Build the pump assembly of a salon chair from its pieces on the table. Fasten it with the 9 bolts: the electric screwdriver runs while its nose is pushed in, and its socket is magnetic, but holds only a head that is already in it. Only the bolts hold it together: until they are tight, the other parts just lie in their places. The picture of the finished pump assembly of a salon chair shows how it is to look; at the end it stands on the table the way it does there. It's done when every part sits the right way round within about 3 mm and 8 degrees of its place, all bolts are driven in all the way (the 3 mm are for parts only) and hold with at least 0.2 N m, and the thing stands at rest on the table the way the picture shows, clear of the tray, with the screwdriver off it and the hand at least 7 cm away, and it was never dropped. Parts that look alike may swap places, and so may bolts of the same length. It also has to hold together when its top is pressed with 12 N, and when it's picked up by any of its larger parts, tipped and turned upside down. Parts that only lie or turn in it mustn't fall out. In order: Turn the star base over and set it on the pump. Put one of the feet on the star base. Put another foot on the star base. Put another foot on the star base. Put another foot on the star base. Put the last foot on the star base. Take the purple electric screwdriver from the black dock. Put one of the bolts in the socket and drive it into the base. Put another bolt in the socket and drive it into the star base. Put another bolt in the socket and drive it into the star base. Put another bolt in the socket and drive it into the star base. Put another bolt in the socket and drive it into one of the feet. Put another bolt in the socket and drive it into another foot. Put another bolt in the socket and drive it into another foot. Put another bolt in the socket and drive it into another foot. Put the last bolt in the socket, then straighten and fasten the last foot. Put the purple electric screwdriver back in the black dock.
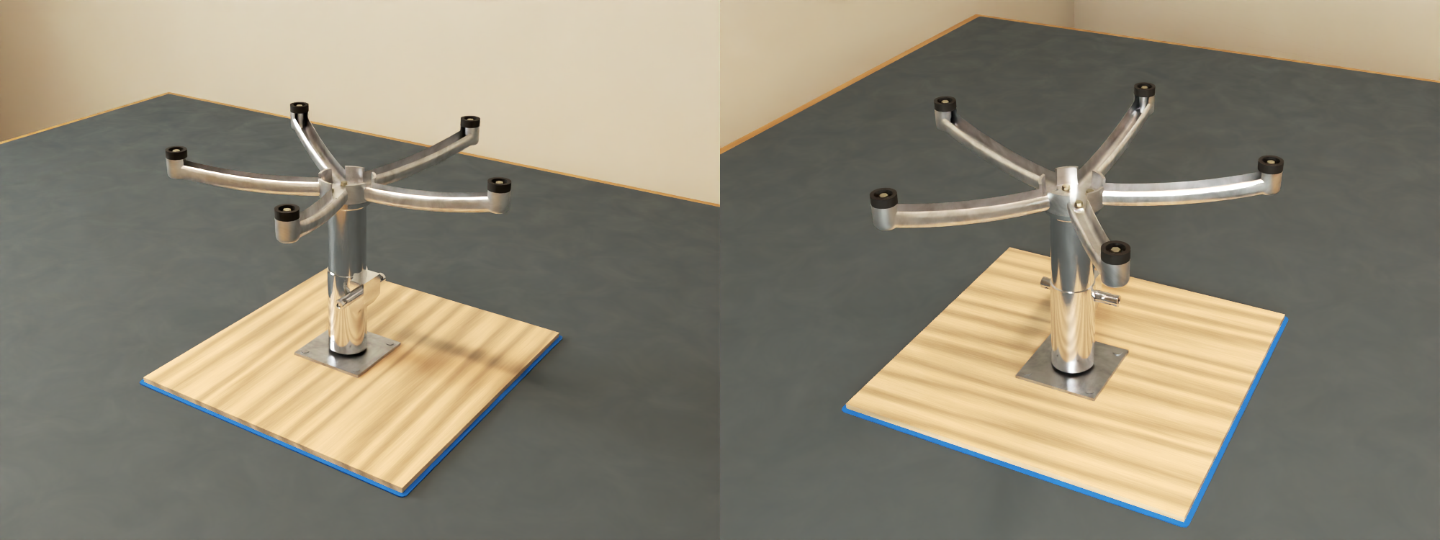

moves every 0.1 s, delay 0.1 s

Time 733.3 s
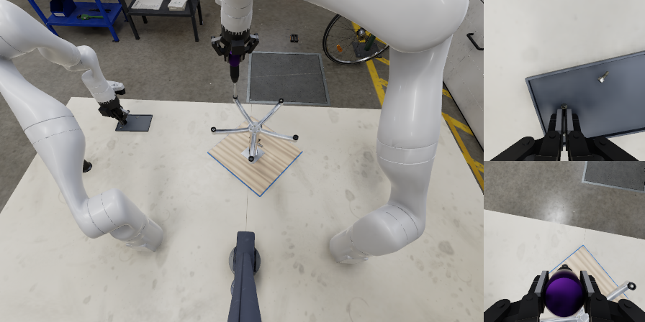C560 R496614409494592538599501513036e564543332 L367699419500600501597500476002e381566363

hold
R500508500
hold
hold
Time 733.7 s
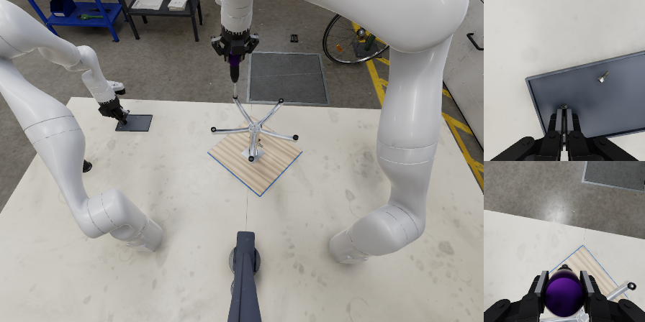C560 R496614409494592538599501513036e564543332 L367699419500600501597500476002e381566363

hold
hold
hold
R500509500
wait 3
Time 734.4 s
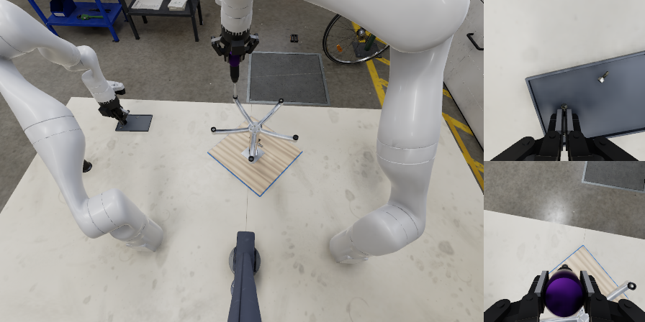C560 R496614409494592538599501513036e564543332 L367699419500600501597500476002e381566363

hold
hold
hold
hold
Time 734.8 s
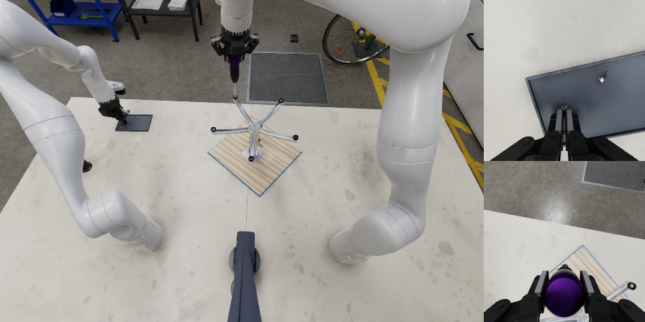C560 R496614409494592538599501513036e564543332 L367699419500600501597500476002e381566363

hold
hold
hold
hold
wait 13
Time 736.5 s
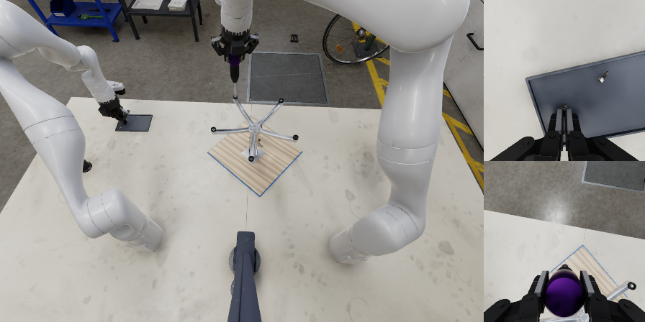C560 R496614409494592538599501513036e564543332 L367699419500600501597500476002e381566363

hold
hold
hold
hold
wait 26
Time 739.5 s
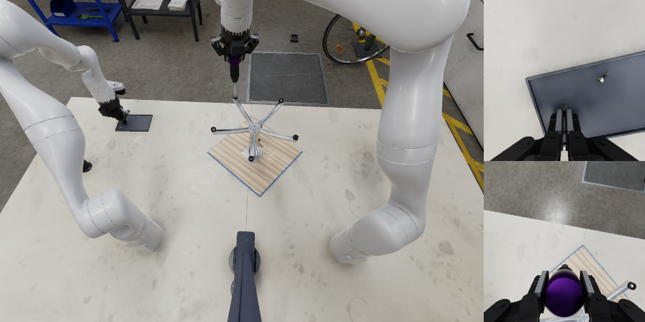C560 R496614409494592538599501513036e564543332 L367699419500600501597500476002e381566363

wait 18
L501502499
R500507500 L502500499
R500505500 L505496498499502498500
R500501500 L511489496499506495500
R499497499 L517482494500510492500
